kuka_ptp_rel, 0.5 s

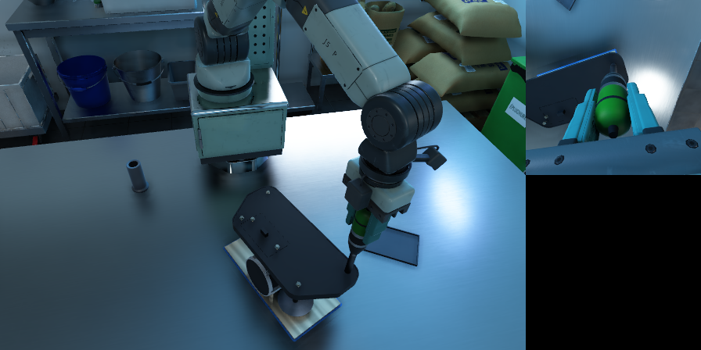R joints -8 43 15 76 -11 62 97, 552 135 1040, -1 0 -100, 96 28 -1, 35. Camera 883 -114 1517, -70 16 -69, 20 98 2

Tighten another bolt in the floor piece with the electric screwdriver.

PTP_REL {A1 -0.01, A2 0.05, A3 -0.02, A4 0.04, A5 -0.01, A6 -0.09, A7 0.01}
GRIP(25.8)
